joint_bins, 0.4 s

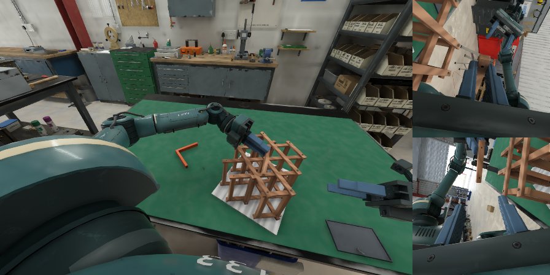R joints 63 35 -68 76 -31 74 -28, 468 -36 260, -35 93 -13, 51 7 -86, 50. L joints 53 59 -58 93 -35 62 2, 467 155 261, 0 -97 -26, -12 -25 96, 14. Torso joints 399. Base. Head 42 38. Camera 94 58 579, 59 53 -62, 67 -74 0

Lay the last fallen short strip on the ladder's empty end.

121 110 129 118 138 120 132 116 116 105 138 140 120 97 88 0 128 128 128 128 128 128
